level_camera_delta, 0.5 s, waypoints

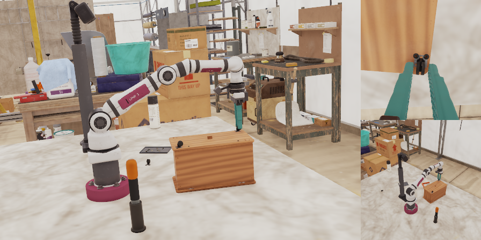R 207 408 1601, 1 100 0, -11 0 99, 22. Camera 608, -2 22 97, 100 8 0

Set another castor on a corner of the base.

R496472502500500500504
